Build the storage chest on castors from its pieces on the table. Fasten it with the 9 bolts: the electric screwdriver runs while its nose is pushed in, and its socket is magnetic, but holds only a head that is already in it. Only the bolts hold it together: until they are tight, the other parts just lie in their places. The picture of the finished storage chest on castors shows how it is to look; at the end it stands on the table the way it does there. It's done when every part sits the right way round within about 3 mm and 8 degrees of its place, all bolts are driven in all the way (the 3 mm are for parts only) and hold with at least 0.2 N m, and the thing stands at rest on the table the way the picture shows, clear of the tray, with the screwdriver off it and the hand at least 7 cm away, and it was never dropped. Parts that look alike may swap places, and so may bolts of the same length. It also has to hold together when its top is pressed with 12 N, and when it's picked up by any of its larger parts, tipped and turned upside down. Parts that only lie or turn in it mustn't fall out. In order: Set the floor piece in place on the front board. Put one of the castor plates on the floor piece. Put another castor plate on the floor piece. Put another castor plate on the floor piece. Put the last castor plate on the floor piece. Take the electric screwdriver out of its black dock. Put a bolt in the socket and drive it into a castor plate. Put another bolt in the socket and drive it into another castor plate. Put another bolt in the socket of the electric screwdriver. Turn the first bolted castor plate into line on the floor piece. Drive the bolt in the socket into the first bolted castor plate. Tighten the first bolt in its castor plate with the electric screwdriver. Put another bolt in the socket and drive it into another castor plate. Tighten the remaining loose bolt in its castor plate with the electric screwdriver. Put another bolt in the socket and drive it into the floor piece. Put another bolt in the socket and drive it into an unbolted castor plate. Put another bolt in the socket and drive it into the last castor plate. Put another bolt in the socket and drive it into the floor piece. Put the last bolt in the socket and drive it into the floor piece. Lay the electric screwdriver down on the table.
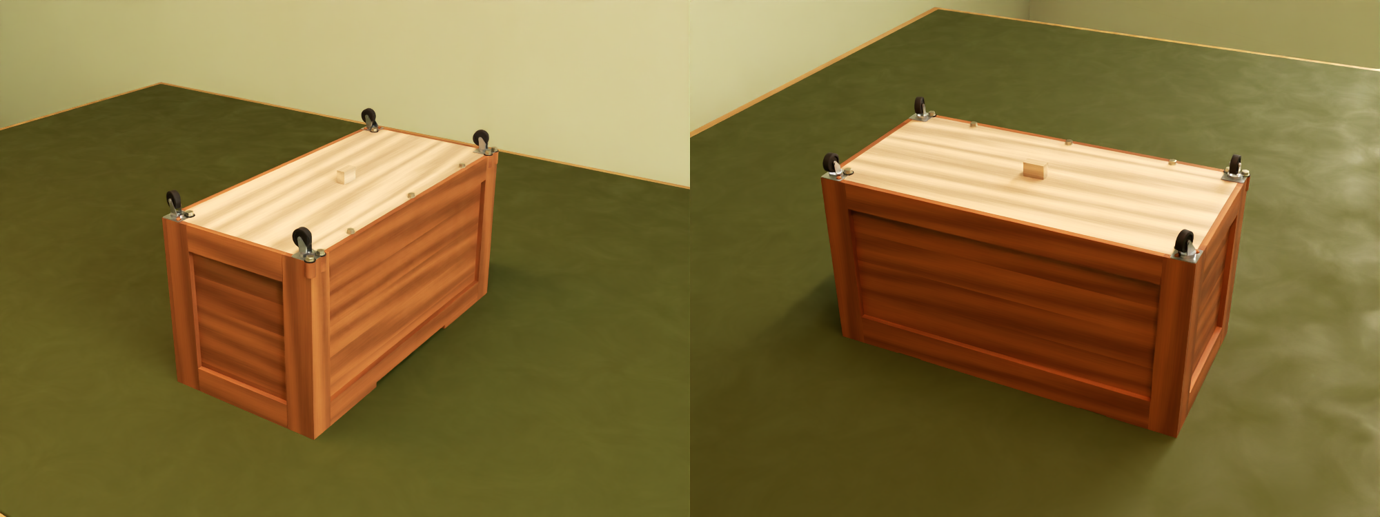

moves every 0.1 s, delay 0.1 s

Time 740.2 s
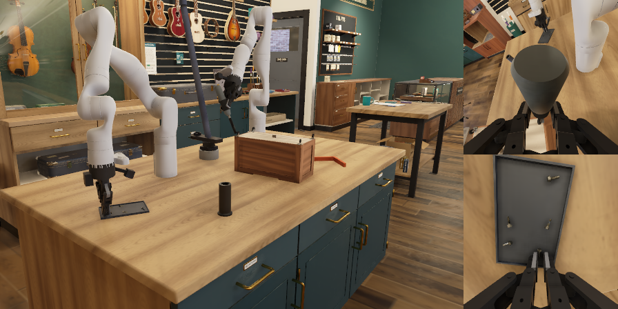C514 R401609515500600500552500415009e388467562 L493540643477568430431539561030e537436754

hold
hold
hold
hold
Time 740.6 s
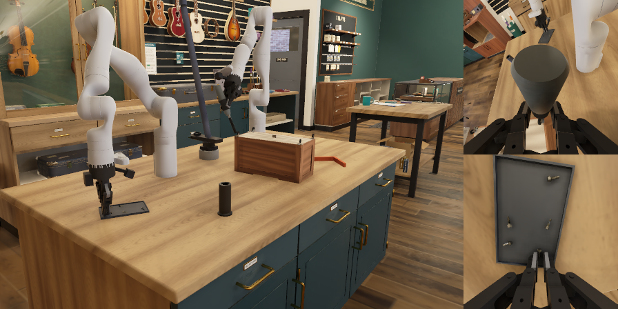C514 R401609515500600500552500415009e388467562 L492540644477568430431539561030e537436754

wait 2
Le504500498
Le505500497
hold
Le505500498
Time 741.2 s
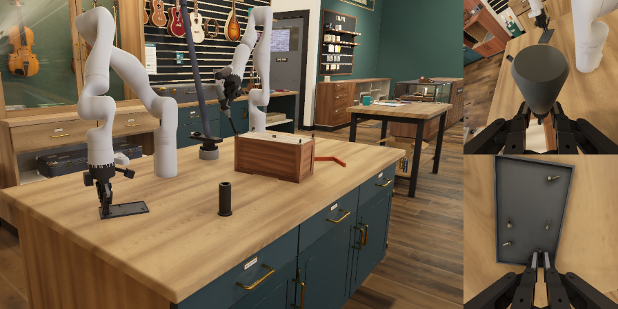C514 R401609515500600500552500415009e388467562 L492540643477568431431539561030e538436754

Le505500497
Le505500497
hold
Le505500497
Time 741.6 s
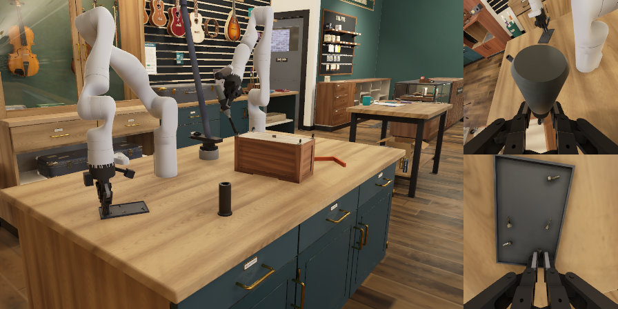C514 R401609515500600500552500415009e388467562 L492540643477568431431539561030e539436753

hold
Le506500497
hold
Le506500497
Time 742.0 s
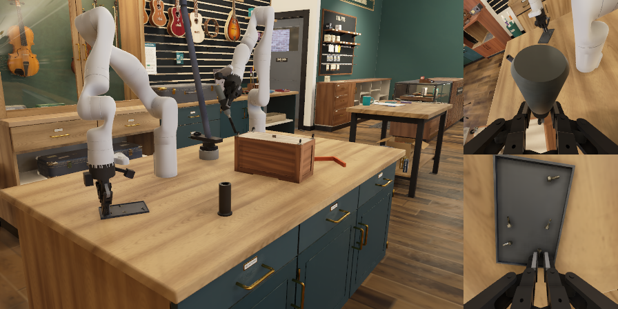C514 R401609515500600500552500415009e388467562 L492540643477568431431539561030e540436752

hold
Le506500497
hold
Le507500496
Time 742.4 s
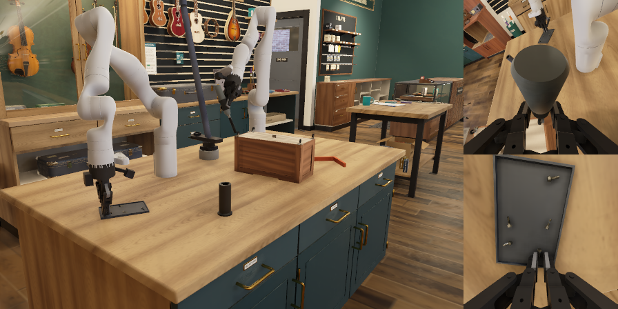C514 R401609515500600500552500415009e388467562 L492540643477568430431539561030e542436752

hold
R500501500500499500497 L502498499500500502500e512501496
L504494497501500504500
R500501500500500500500 L506491496502500505500
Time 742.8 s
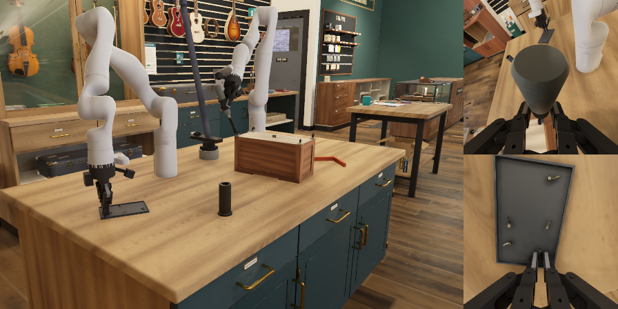C514 R401609515500600500553500415009e388467562 L493540643476568430431538561030e547437750

L506491496503500506500e536506492
L510491494504500509500
L514491491505500513500
L518494491506500515500
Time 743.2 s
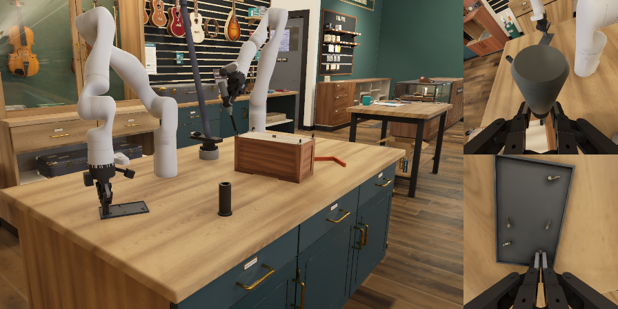C514 R401609515500600500552500415002e388467562 L497536641469568434427527563030e567441745

L518497492506500515500
L517500494506500513500e561534483
L514500495504500510500
L510501497503500507500
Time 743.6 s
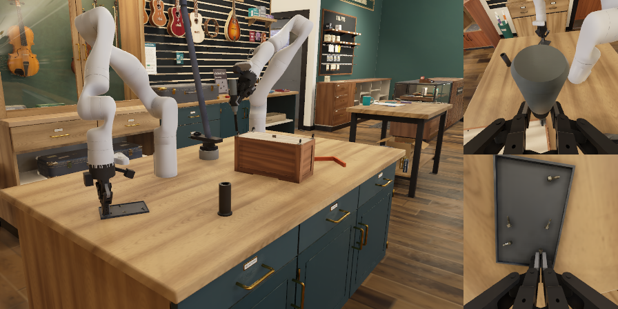C514 R401609515500600500552500415002e388467562 L504536637455566440424506564030e593455737

L507501498502500505500
hold
hold
L500499500
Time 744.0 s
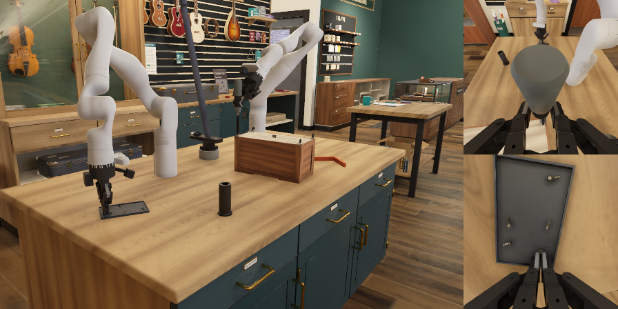C514 R401609515500600500552500415002e388467562 L506536637451565442424500564030e599460735

hold
hold
hold
hold
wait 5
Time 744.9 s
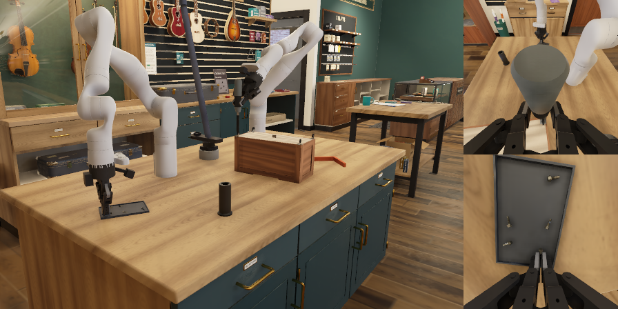C514 R401609515500600500552500415002e388467562 L507536637451565441423501564030e599459736

hold
hold
hold
hold
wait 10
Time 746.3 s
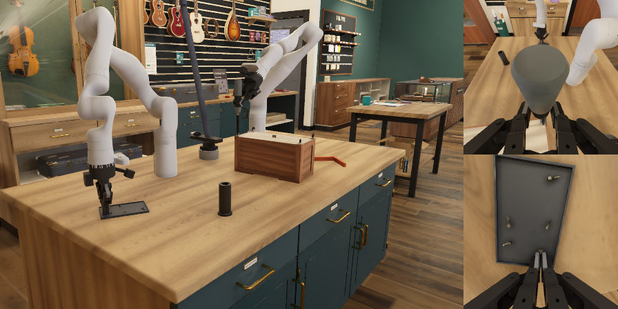C514 R401609515500600500552500415002e388467561 L507536637451565441423501564030e599459736

hold
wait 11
L501501501
L501504502
L501506503
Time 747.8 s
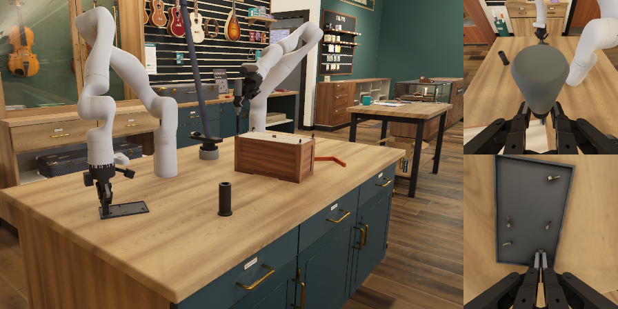C514 R401609515500600500552500415002e388467561 L507537637451565441423501564030e599459736

L501507503
L501507502
L500506501
L499503501
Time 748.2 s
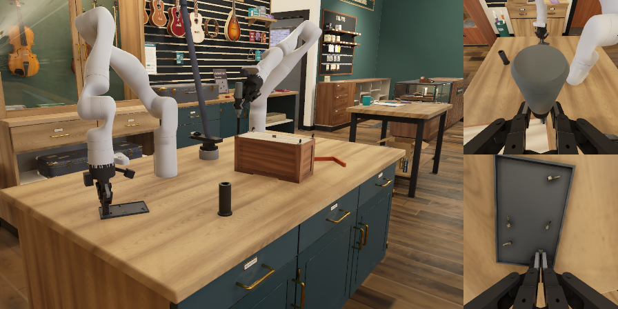C514 R401609515500600500552500415002e388467561 L507539637451564441423501564030e597458736

L499501501
hold
hold
hold
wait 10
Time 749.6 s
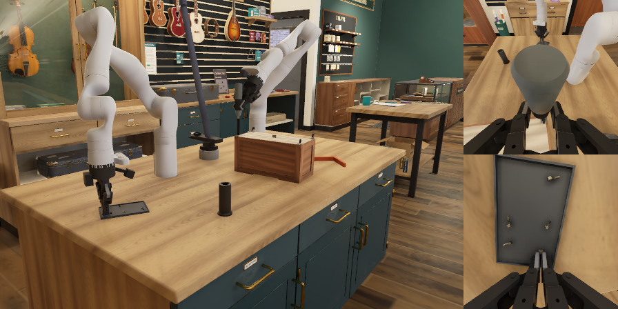C514 R401609515500600500552500415002e388467561 L507540637451564441423501564030e596457736

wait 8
L500500502
hold
L499501503
hold
L499500503
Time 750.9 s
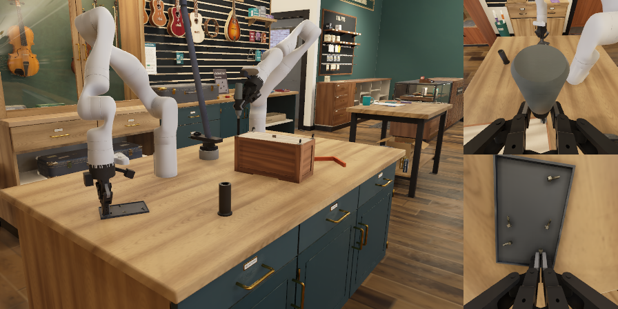C514 R401609515500600500552500415002e388467561 L507540638452564440423502564030e596457737

hold
hold
hold
hold
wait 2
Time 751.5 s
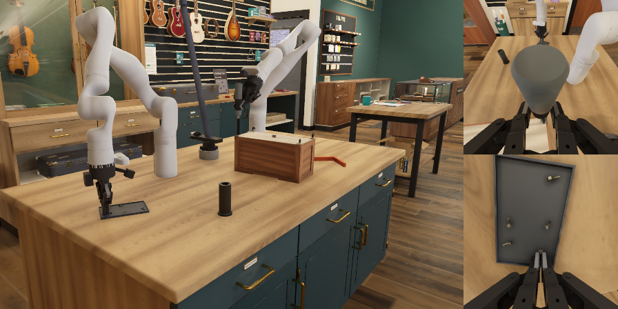C514 R401609515500600500552500415002e388467562 L507540638451564441423502564030e596457737

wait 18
L499500502
hold
L499500502
L499500502
hold
